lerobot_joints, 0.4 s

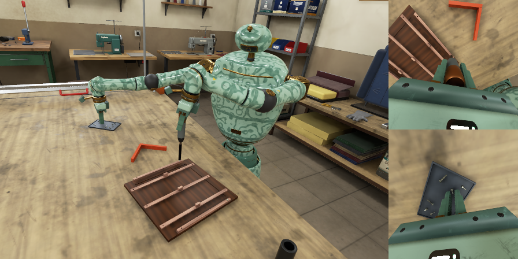R joints 65 60 -24 39 93 -113 -143, 483 -687 15, 0 0 -100, -56 -83 0, 9. L joints 102 -13 -66 53 115 -118 26, 578 -126 191, 5 -20 -98, -97 -24 0, 30. Torso joints 199. Base. Camera 1309 275 598, -81 -38 -45, -46 89 8
{"right_j1.pos": 64.7, "right_j2.pos": 60.4, "right_j3.pos": -24.2, "right_j4.pos": 38.6, "right_j5.pos": 92.7, "right_j6.pos": -112.7, "right_j7.pos": -142.9, "right_grip.pos": 9, "left_j1.pos": 102.4, "left_j2.pos": -12.5, "left_j3.pos": -65.8, "left_j4.pos": 52.9, "left_j5.pos": 115.0, "left_j6.pos": -118.2, "left_j7.pos": 26.3, "left_grip.pos": 28, "t1.pos": 198.8, "forward.pos": 0.0, "left.pos": 0.0, "turn_left.pos": 0.0}

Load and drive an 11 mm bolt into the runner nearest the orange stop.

{"right_j1.pos": 64.6, "right_j2.pos": 60.4, "right_j3.pos": -24.2, "right_j4.pos": 38.6, "right_j5.pos": 92.7, "right_j6.pos": -112.8, "right_j7.pos": -142.9, "right_grip.pos": 9, "left_j1.pos": 102.3, "left_j2.pos": -12.6, "left_j3.pos": -65.5, "left_j4.pos": 52.2, "left_j5.pos": 115.1, "left_j6.pos": -118.0, "left_j7.pos": 25.7, "left_grip.pos": 0, "t1.pos": 198.7, "forward.pos": 0.0, "left.pos": 0.0, "turn_left.pos": 0.0}
